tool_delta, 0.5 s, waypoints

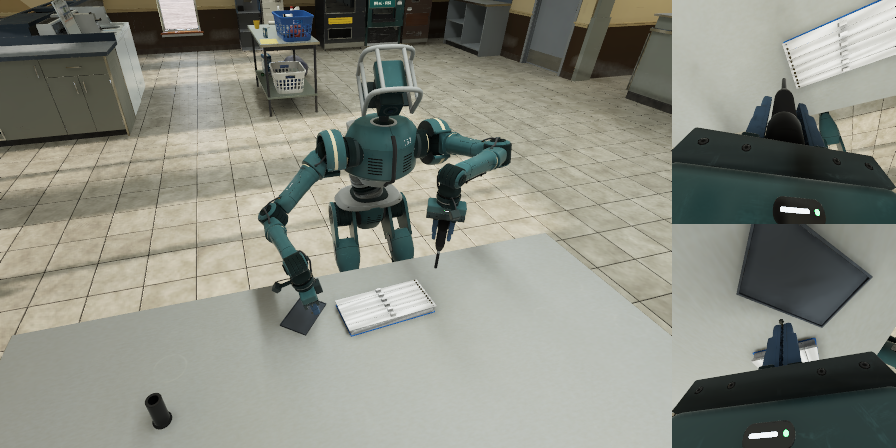R -65 947 886, 25 97 6, -26 0 97, 2. L 329 735 996, 0 100 0, -97 0 24, 35. Base. Camera 999, 0 57 82, 100 0 0

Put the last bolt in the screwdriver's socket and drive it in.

R409500513516465401498 L500500499500500500465 B500500500
